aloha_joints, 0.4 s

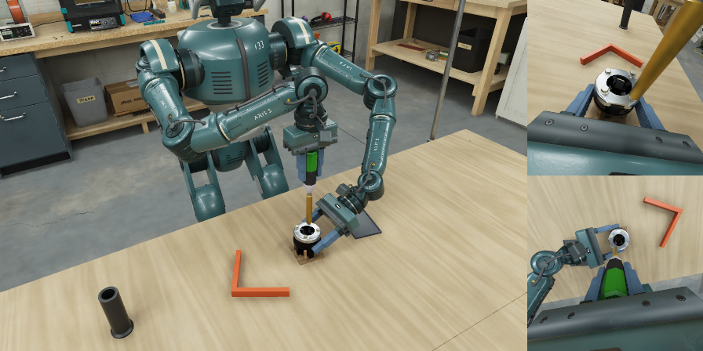R joints 78 6 -58 76 69 -115 62, 503 -11 230, 0 0 -100, -2 -100 0, 30. L joints 73 24 -107 67 -15 39 -102, 523 -23 47, 0 -89 -45, -100 0 0, 69. Torso joints 357. Base. Camera 1119 -418 721, -75 35 -56, 46 89 -5
[1.280, 0.428, -1.870, 1.173, -0.261, 0.672, -1.773, 0.63, 1.356, 0.101, -1.016, 1.321, 1.196, -2.008, 1.088, 0.28, 0.357, 0.000, 0.000, 0.000]

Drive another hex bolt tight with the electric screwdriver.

[1.291, 0.429, -1.877, 1.179, -0.263, 0.668, -1.761, 0.50, 1.495, 0.088, -1.118, 1.177, 1.315, -1.944, 1.039, 0.09, 0.351, 0.000, 0.000, 0.000]
